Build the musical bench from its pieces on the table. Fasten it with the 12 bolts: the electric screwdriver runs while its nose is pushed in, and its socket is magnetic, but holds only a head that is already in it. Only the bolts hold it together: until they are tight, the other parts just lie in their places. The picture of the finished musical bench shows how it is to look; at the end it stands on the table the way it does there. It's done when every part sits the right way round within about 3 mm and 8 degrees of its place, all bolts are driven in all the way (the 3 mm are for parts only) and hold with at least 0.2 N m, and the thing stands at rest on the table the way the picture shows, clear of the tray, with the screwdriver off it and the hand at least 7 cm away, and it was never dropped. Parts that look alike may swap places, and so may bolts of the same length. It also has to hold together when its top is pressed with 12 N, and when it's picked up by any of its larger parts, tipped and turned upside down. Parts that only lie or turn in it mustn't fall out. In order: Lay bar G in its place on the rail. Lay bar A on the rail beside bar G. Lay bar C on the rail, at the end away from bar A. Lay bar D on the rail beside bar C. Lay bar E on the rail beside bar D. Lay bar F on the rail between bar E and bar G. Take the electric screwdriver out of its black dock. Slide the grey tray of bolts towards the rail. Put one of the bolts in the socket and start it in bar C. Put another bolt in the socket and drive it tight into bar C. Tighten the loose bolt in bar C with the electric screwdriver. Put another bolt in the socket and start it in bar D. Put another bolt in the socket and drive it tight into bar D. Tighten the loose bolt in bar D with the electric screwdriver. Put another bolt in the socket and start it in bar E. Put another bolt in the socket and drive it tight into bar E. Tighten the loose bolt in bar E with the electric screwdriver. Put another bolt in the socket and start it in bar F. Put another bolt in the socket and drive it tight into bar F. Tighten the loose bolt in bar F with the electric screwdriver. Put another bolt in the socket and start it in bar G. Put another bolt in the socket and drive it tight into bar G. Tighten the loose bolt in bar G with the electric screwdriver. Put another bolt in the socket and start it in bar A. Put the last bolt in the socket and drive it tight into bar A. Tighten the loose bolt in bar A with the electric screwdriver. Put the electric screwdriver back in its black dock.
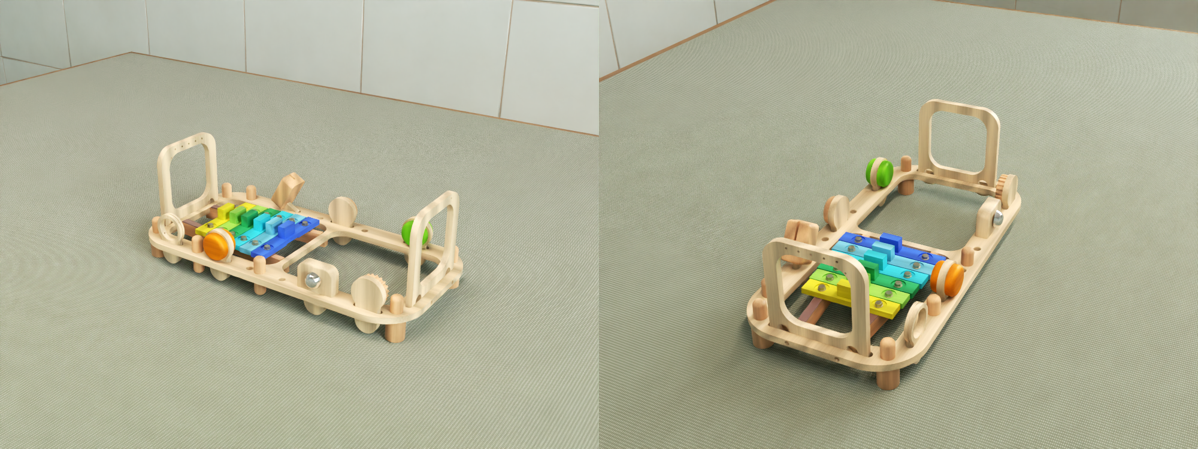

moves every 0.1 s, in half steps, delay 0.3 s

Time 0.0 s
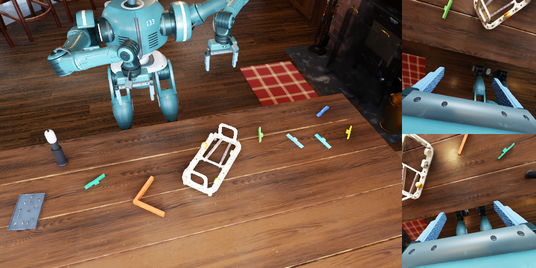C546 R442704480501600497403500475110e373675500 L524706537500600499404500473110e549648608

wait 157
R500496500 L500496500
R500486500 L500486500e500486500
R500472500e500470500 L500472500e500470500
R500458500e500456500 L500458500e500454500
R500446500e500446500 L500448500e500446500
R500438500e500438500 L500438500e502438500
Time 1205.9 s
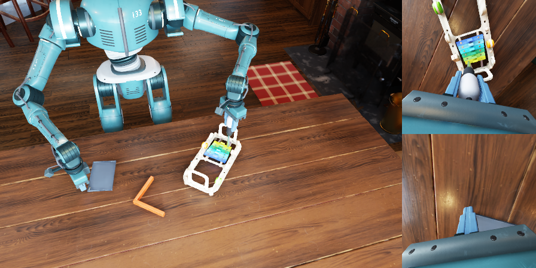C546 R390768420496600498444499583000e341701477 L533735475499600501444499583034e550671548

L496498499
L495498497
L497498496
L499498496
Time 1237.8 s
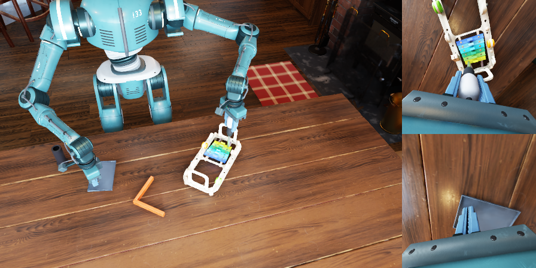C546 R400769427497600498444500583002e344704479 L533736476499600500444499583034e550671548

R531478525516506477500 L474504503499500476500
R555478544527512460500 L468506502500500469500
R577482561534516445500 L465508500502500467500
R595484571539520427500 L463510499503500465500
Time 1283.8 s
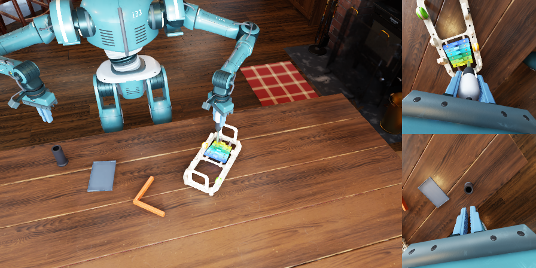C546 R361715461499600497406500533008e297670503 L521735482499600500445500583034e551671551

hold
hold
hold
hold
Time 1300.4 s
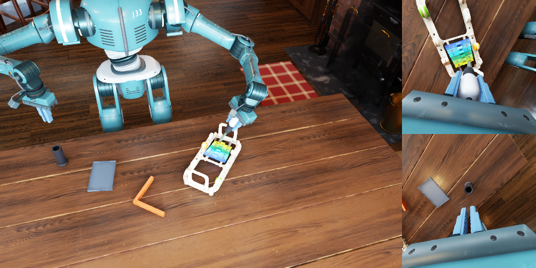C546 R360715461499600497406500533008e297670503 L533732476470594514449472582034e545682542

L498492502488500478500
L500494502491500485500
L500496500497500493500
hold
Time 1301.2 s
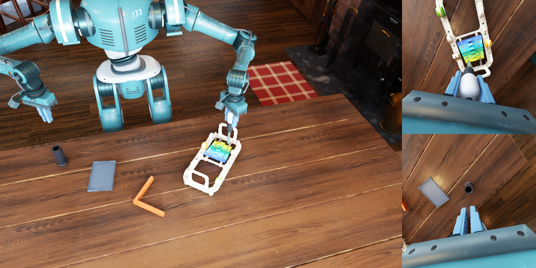C546 R361715461499600497406500533008e297670503 L532729476498600500445499583034e548679550

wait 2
L496498501500500498500
hold
L498498500
hold
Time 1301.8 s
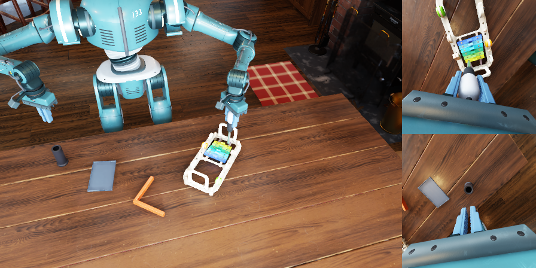C546 R361715461499600497406500533008e297670503 L533729476498600500445499583034e548679549

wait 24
L500500500
L500506502
L502512502
L502518502
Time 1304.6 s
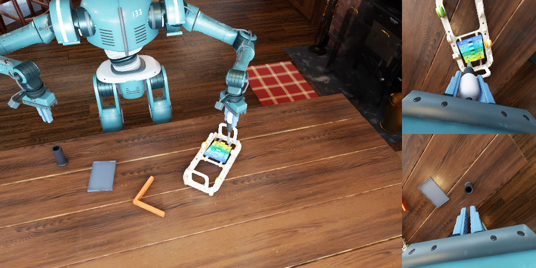C546 R361715461499600497406500533008e297670503 L532729476499600500445500583034e548679549

L502518500
L502516500
L500512500
L500508500
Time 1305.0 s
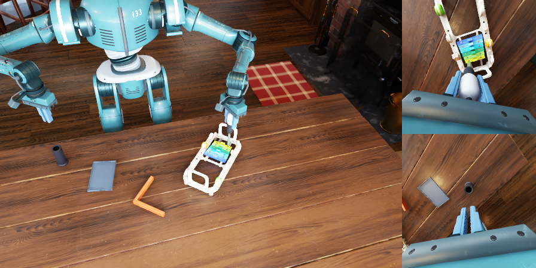C546 R361715461499600497406500533008e297670503 L533732476499600500445500583034e548679550

L500504500
hold
L500500498
L500500500
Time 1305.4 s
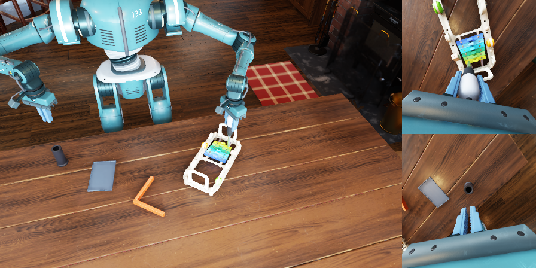C546 R361715461499600497406500533008e297670503 L533735476499600500445500583034e548680550

hold
L500500502
L500500502
L498500502
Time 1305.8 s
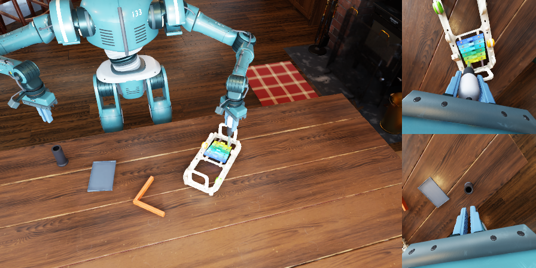C546 R360715461499600497406500533008e297670503 L533735476499600500445500583034e548680550

hold
L498500500
L498500498
L500500498
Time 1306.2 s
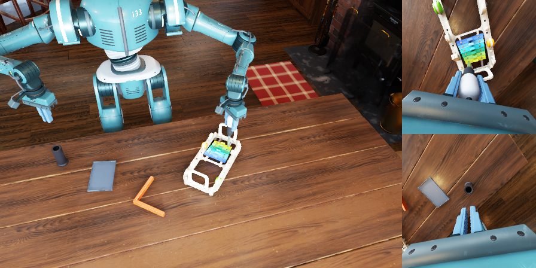C546 R360715461499600497406500533008e297670503 L533735476499600500445500583034e548680550

L502500498
L502500500
hold
hold
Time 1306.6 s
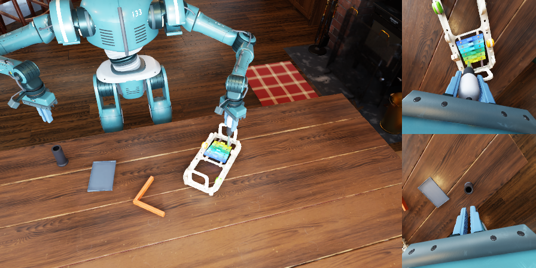C546 R360715461499600497406500533008e297670503 L533735476499600500445500583034e548681550

hold
hold
hold
hold
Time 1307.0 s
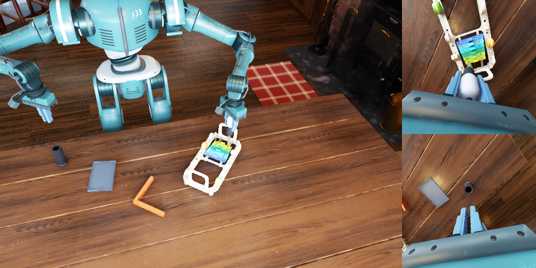C546 R360715461499600497406500533008e297670503 L533735476499600500445499583034e548681550

hold
hold
hold
hold
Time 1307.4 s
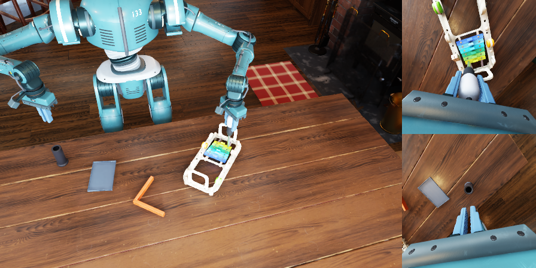C546 R360715461499600497406500533008e297670503 L533735476499600500445499583034e548681550

hold
hold
hold
hold
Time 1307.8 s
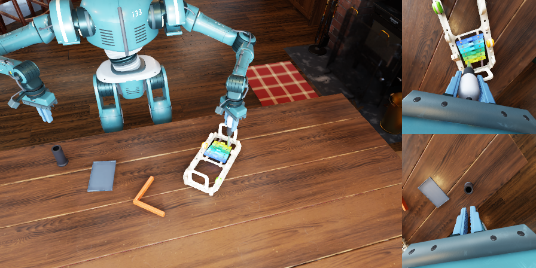C546 R360715461499600497406500533008e297670503 L533735476499600500445499583034e548681550

hold
hold
hold
hold
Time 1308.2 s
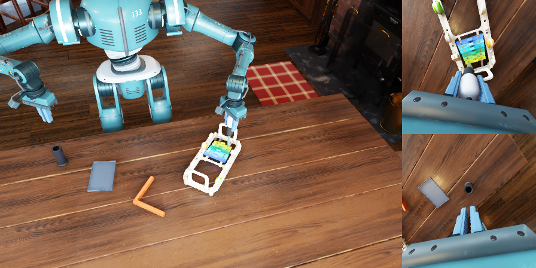C546 R360715461499600497406500533008e297670503 L533735476499600500445499583034e548681550

hold
hold
hold
L502500500500490500500
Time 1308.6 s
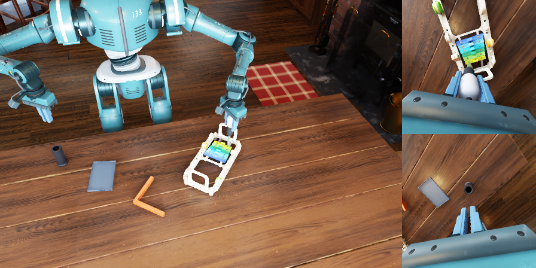C546 R360715461499600497406500533008e297670503 L533735476499600500445499583034e548681550

L502500500500476500500
L502500500500466500500
L500500500500462498500
L500502500500462498500
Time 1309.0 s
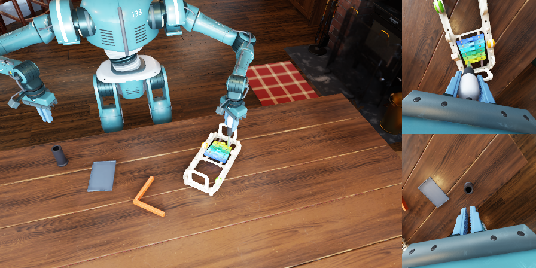C546 R360715461499600497406500533008e297670503 L533735476498600500441499581034e548681550

L500502500500462498500
L502502500500462500500
L502498500500462500500
L502498500500462500500
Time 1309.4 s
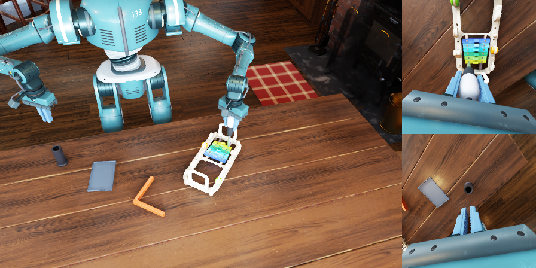C546 R360715461499600497406500533008e297670503 L533735476499600499421500562034e548681550

L500498500500462498500e502496502
L500498500500462498500
L504498501500462500500
L502498500500462500500
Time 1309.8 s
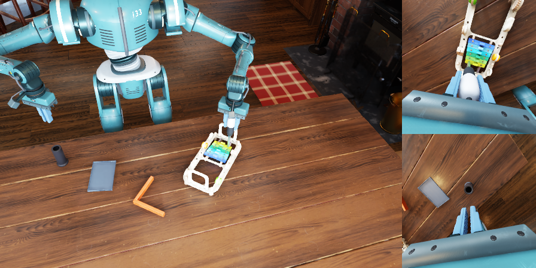C546 R360715461499600497406500533008e297670503 L534736475499600499407499537034e547682550

L500498500500462498500
L500498500500462498500
L502498500500462500500
L502498500500462500500
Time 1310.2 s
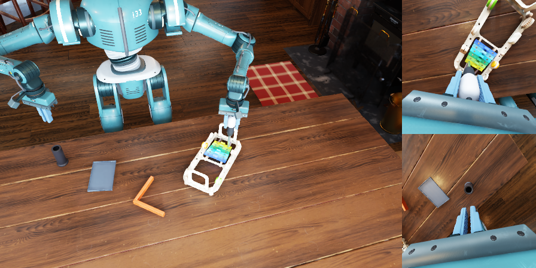C546 R361714461499600497406500533008e297670503 L534736475499600499401499510034e548682550

L498498500500462498500
L498498500500472498500
hold
hold
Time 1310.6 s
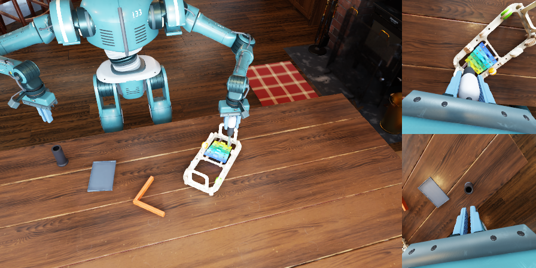C546 R361715461499600497406500533008e297670503 L534736475500600499402499482034e547683550

hold
hold
hold
hold
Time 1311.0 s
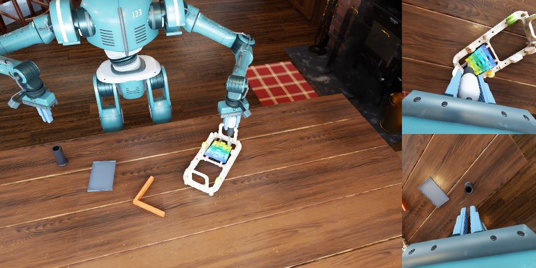C546 R361715461499600497406500533008e297670503 L534736475500600499404500473034e547683550

hold
hold
hold
hold
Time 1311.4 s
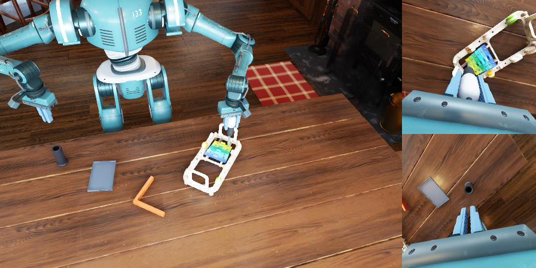C546 R361715461499600497406500533008e297670503 L534736475500600499404500474034e547683550

hold
hold
hold
hold
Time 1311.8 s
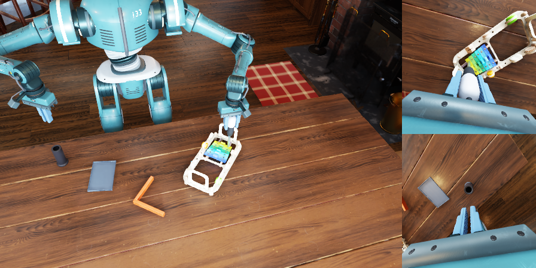C546 R361715461499600497406500533008e297670503 L534736475500600499404500474034e547683550

hold
hold
hold
hold
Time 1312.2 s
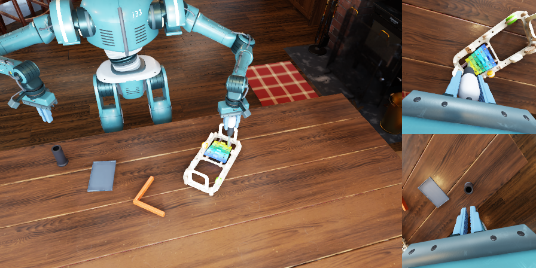C546 R361715461499600497406500533008e297670503 L534736475500600499404500474034e547683550

L500504500
L500510500
L500514500
L500514500
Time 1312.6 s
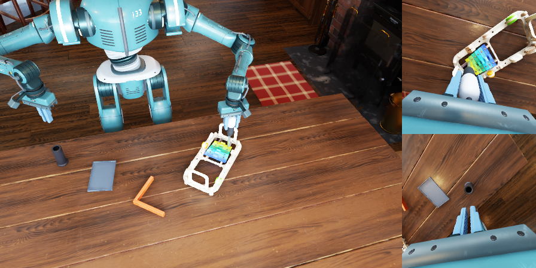C546 R361715461499600497406500533008e297670503 L534736475500600499404500474034e547683550

hold
hold
L500510500
L500512500
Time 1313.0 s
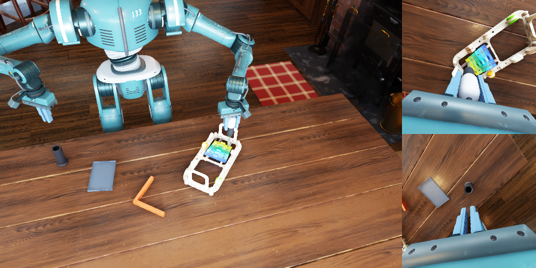C546 R360715461499600497406500533008e297670503 L534736475500600499404500474034e547684550

hold
hold
hold
L500512500
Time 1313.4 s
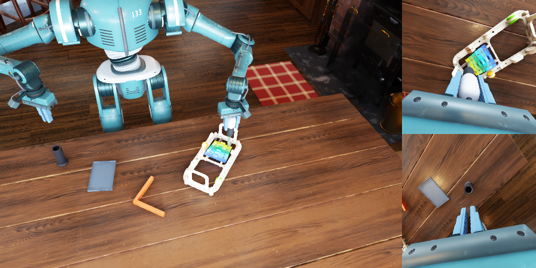C546 R360715461499600497406500533008e297670503 L534737475500600499404500473034e547684550

hold
hold
L500512500
hold
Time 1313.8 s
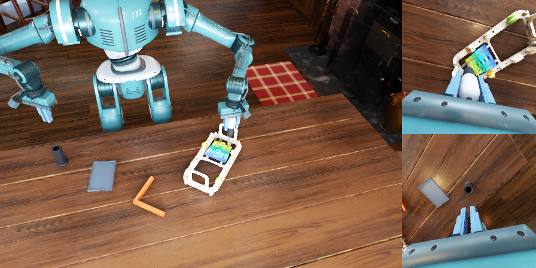C546 R360715461499600497406500533008e297670503 L534737475500600499404500474034e547684550

hold
L500512500
hold
L500512500
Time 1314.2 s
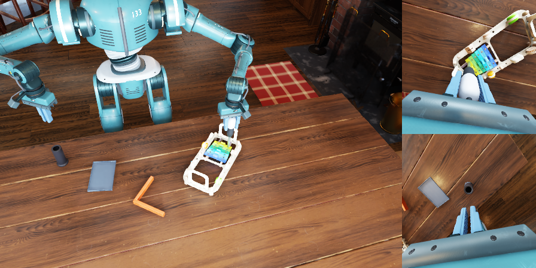C546 R360715461499600497406500533008e297670503 L534737475500600499404500474034e547684550

hold
L500512500
hold
L500512500
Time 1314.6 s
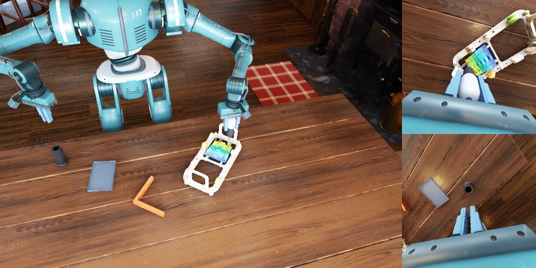C546 R360715461499600497406500533008e297670503 L534737475500600499404500474034e547684550

hold
L500514500
hold
hold
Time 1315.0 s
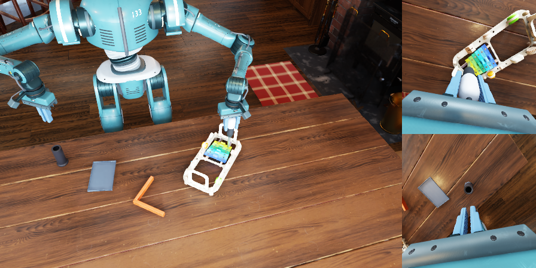C546 R360715461499600497406500533008e297670503 L534737475500600499404500473034e547684550

hold
hold
Le482544503
hold
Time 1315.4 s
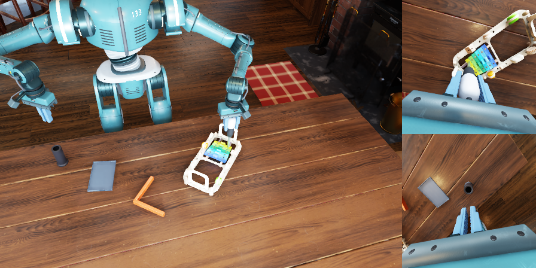C546 R360715461499600497406500533008e297670503 L534737475500600499404500473034e547684550

hold
L500512500
hold
hold
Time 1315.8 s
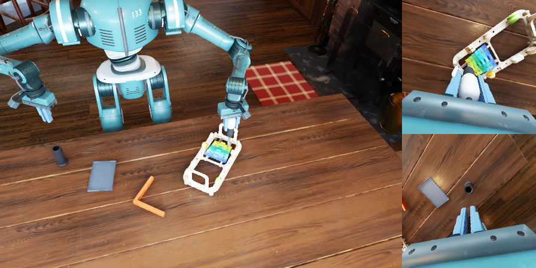C546 R360715461499600497406500533008e297670503 L534737475500600499404500474034e545689550

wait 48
L500510500
L500508500
L500504500
L498502500500500498500
L493502497501500494500
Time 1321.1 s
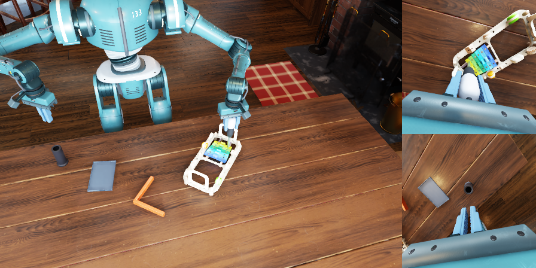C546 R360714461499600497406500533008e297670503 L534737475500600499404500474034e545689550

L485504497501500485500
L475504499500500478500
L469508498501500471500
L465510499502500467500
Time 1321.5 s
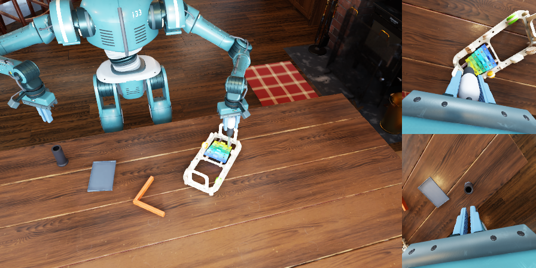C546 R360714461499600497406500533008e297670503 L534736475502600499404502473034e544689549

L465512499502500467500
L463512499502500467500e479512465
L467510500501500471500e485502464
L474504501500500478500e490492469
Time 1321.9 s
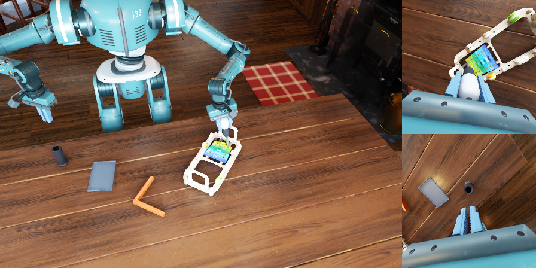C546 R360714461499600497406500533008e297670503 L528737475523597501406522473034e542691544

L483498497502500487500e495486476
L489492498501500494500
L496492501e502488489
L496494501500500498500
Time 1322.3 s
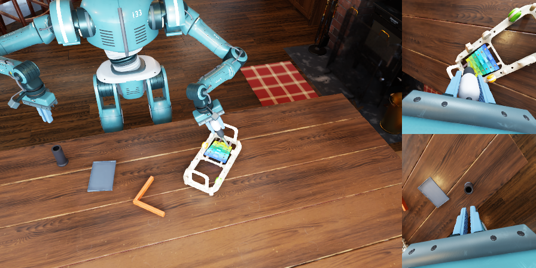C546 R361715461499600497406500533008e297670503 L522738475543590501413542474034e538692537

Le503488493
hold
hold
hold
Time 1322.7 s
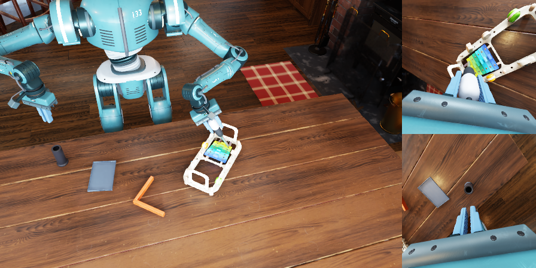C546 R361715461499600497406500533008e297670503 L521737475546589502415545474034e539690535

hold
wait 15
L498492500
L498482498500500502500e506486497
L498466498499500506500e511470494
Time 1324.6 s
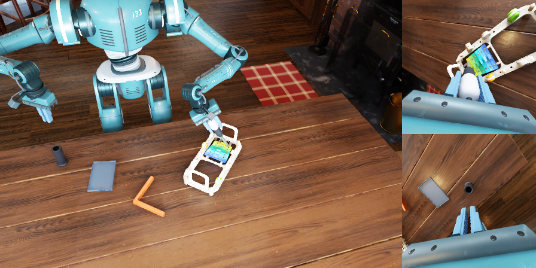C546 R361715461499600497406500533008e297670503 L521737474546589502415545474034e539689534

L494450499500500508500e517454493
L489436498500500512500e519442494
L487424498499500518500e520436496
L487424498499500525500e522434506
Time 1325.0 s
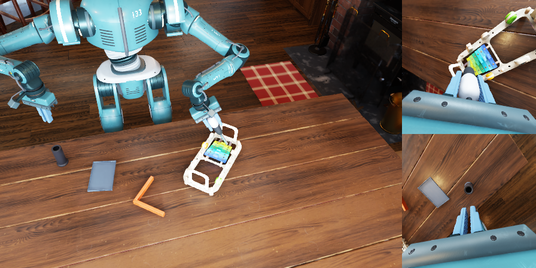C546 R361715461499600497406500533008e297670503 L520732474544590501413542474034e540686534

L488432500498500533500e523440516
L487446498499500537500e521454524
L487462498499500539500
L489474498498500533500
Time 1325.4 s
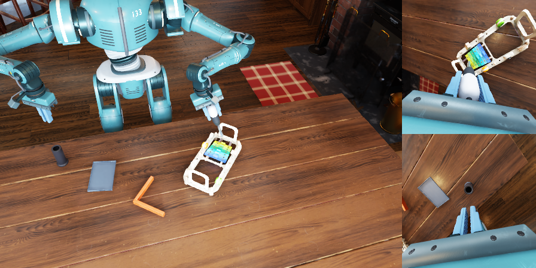C546 R360714461499600497406500533008e297670503 L517718474530595501408529474034e544673533

L494486501499500525500
L498490500499500515500
L498494500499500506500
hold
